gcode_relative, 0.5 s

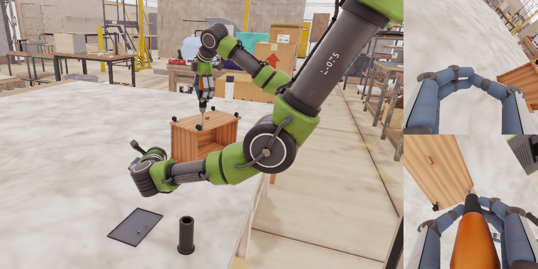R 632 -149 307, -1 -2 -100, -89 46 0, 19, tips 0 -17 144, 12 20 146, -12 17 146. L 697 130 128, 82 -40 -42, -16 -86 49, 0, tips 0 5 130, 12 -4 130, -12 -5 131. Base. Camera 69 776 565, 48 -80 -35, -85 -53 4

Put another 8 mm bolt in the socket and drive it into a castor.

T1 G91 G1 X0.8 Y-0.5 Z-1.1 A0.0 B0.0 C0.0 S4.2
T2 G91 G1 X0.0 Y0.0 Z0.0 A0.0 B0.0 C0.0 S0.4
